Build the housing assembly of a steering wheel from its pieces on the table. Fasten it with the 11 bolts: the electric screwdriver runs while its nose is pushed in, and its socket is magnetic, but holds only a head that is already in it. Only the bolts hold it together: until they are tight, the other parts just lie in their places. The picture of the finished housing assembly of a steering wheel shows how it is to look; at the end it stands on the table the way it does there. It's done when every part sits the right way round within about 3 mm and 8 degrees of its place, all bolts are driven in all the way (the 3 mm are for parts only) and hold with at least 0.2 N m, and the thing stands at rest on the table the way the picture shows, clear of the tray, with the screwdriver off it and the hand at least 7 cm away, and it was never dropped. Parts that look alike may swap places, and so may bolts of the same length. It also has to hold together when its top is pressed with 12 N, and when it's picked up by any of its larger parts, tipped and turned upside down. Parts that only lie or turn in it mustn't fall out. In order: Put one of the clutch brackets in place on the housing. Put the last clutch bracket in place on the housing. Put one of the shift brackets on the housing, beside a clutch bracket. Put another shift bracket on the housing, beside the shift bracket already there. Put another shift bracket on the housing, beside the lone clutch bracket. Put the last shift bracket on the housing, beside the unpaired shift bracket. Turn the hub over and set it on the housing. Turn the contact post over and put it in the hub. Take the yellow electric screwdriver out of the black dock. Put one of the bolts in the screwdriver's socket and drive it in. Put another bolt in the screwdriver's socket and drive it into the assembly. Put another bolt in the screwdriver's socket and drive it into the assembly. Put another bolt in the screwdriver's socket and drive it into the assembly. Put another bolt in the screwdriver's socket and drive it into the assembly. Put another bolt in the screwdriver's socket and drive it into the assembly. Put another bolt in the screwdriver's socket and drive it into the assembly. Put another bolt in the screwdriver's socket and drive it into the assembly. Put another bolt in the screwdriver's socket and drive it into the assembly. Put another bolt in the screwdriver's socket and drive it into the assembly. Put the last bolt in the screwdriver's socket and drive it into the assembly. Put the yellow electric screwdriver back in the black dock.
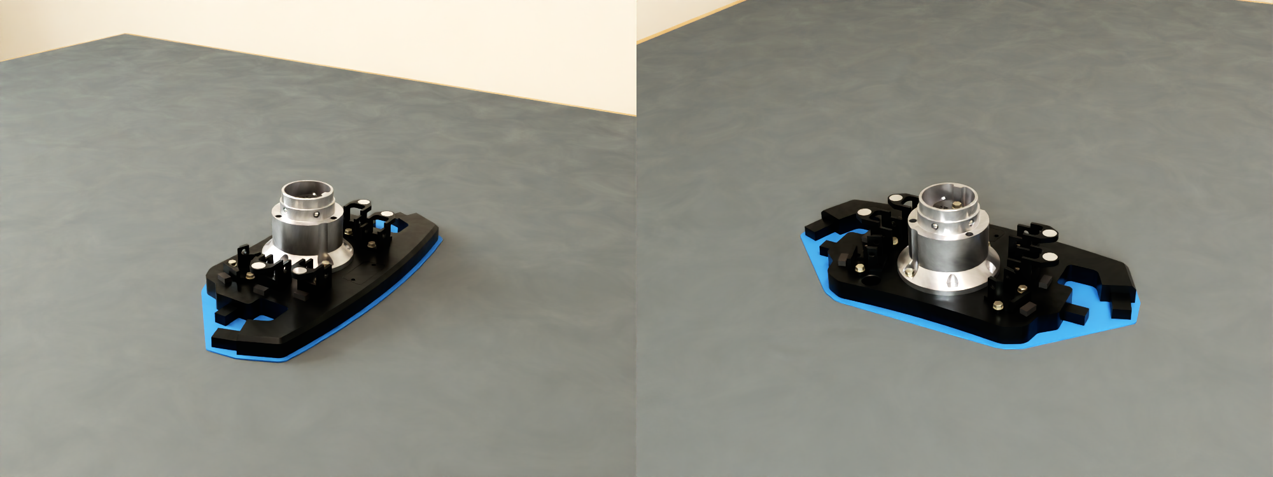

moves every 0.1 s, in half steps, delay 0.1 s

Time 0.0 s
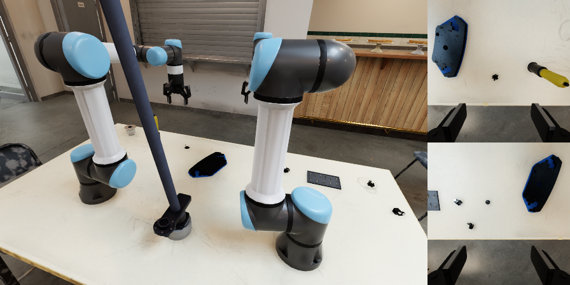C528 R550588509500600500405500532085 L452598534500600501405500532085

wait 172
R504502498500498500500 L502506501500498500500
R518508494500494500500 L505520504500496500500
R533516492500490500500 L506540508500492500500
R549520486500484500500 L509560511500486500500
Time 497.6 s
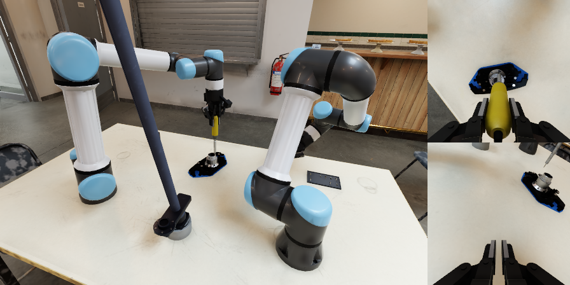C528 R591650489429567477448473581008 L497606488502600500430502429029

R580498484525482468500 L440556496502478501500
R579500481525482468500 L470552498
R577502482523482470500 L493540499500496500500
R578504480522482469500 L500530500
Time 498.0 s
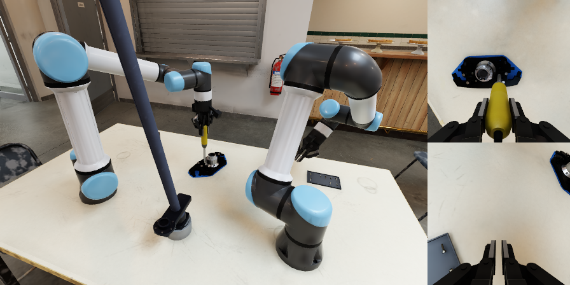C528 R608650485448584484432472568008 L489618488502600500438501422029

R579504479519480469500 L501516498
R578506477519480469500
R576508479517480468500
R578512477516478466500
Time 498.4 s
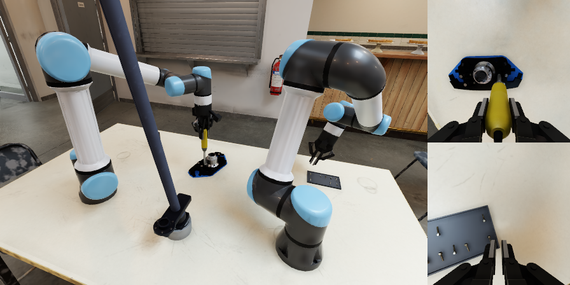C528 R625651480470595491418480554008 L489620488502600500438502422029

R579516479516478466500
R575524480513478466500
R563530483511482469500
R540538490508486478500
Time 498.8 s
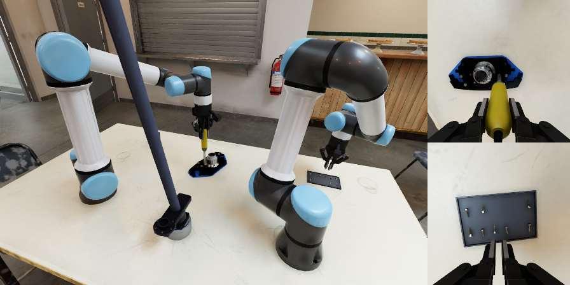C528 R641656476493600498408495539008 L489620488502600500438502422029

R522536496505492485500
R507528498
R502520501
R500510500501498498500
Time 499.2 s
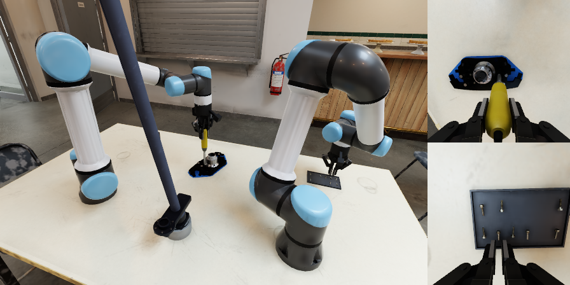C528 R644662475499600500407500536008 L489620488502600500438502422029

hold
hold
hold
hold
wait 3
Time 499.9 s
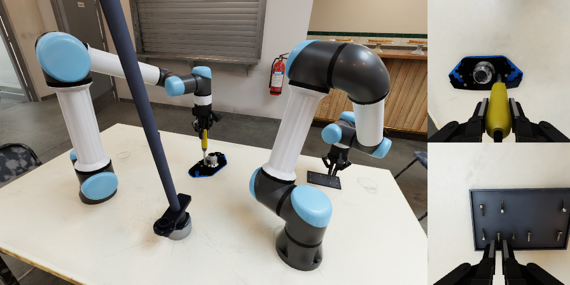C528 R644662475500600500406500535008 L489620488502600500438502422029

hold
hold
hold
hold
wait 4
